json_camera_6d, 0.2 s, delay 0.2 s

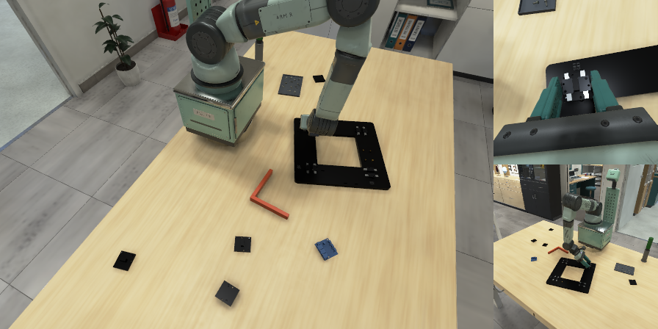R 240 -158 1003, 8 -15 99, 100 7 -6, 46. Camera 743, -1 -61 -79
{"arm": {"position": [0.240, -0.158, 1.003], "rotation": [0.062, -0.985, -0.158, 0.995, 0.073, -0.065], "gripper": 0.046}}

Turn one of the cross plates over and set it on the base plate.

{"arm": {"position": [0.240, -0.153, 1.006], "rotation": [0.063, -0.985, -0.158, 0.995, 0.074, -0.065], "gripper": 0.036}}
